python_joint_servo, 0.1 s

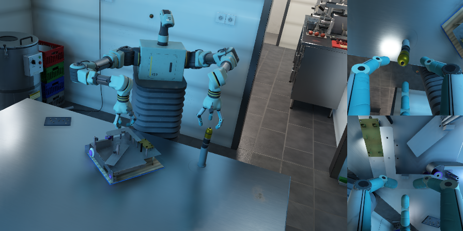R joints 86 48 -84 107 -128 114 -63, 477 -238 151, -2 3 -100, -8 -100 -2, 36, tips 0 -26 133, 23 13 133, -22 13 133. L joints 115 17 -124 60 -88 102 -79, 611 180 257, -5 4 -100, 18 -98 -5, 75, tips 0 45 147, 40 -23 147, -39 -23 147. Torso joints 326. Base. Camera 2014 -315 1025, -87 19 -46, 16 98 11
right.servo_j([1.495, 0.832, -1.463, 1.869, -2.234, 1.982, -1.105])
right.gripper.move(0.036)
right.move_thumb(0.000, -0.026, 0.133)
right.move_index(0.023, 0.013, 0.133)
right.move_middle(-0.022, 0.013, 0.133)
left.servo_j([2.001, 0.301, -2.170, 1.048, -1.538, 1.778, -1.371])
left.gripper.move(0.075)
left.move_thumb(0.000, 0.045, 0.147)
left.move_index(0.040, -0.023, 0.147)
left.move_middle(-0.039, -0.023, 0.147)
torso.move(0.326)
base.move(0.000, 0.000, 0.000)

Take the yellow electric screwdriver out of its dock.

right.move_index(0.023, 0.014, 0.133)
left.servo_j([1.999, 0.302, -2.170, 1.050, -1.539, 1.775, -1.368])
left.move_thumb(0.000, 0.044, 0.146)
left.move_middle(-0.039, -0.022, 0.147)
base.move(0.000, 0.000, 0.001)
